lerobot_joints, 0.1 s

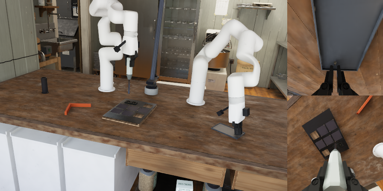R joints 40 -21 4 127 1 73 77, 327 -66 292, 1 1 -100, -55 -83 -1, 34. L joints 86 -34 -117 133 -70 38 -95, 461 570 37, 11 21 -97, -89 45 0, 8. Camera 1652 373 604, -91 -24 -35, -27 96 5
{"right_j1.pos": 40.1, "right_j2.pos": -20.6, "right_j3.pos": 3.9, "right_j4.pos": 127.0, "right_j5.pos": 1.3, "right_j6.pos": 73.0, "right_j7.pos": 76.8, "right_grip.pos": 38, "left_j1.pos": 86.4, "left_j2.pos": -33.7, "left_j3.pos": -116.9, "left_j4.pos": 133.0, "left_j5.pos": -70.0, "left_j6.pos": 38.1, "left_j7.pos": -94.8, "left_grip.pos": 9}

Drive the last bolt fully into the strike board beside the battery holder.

{"right_j1.pos": 40.1, "right_j2.pos": -20.6, "right_j3.pos": 3.9, "right_j4.pos": 126.8, "right_j5.pos": 1.3, "right_j6.pos": 73.2, "right_j7.pos": 76.9, "right_grip.pos": 0, "left_j1.pos": 87.0, "left_j2.pos": -34.1, "left_j3.pos": -117.6, "left_j4.pos": 132.9, "left_j5.pos": -70.8, "left_j6.pos": 38.0, "left_j7.pos": -94.2, "left_grip.pos": 10}
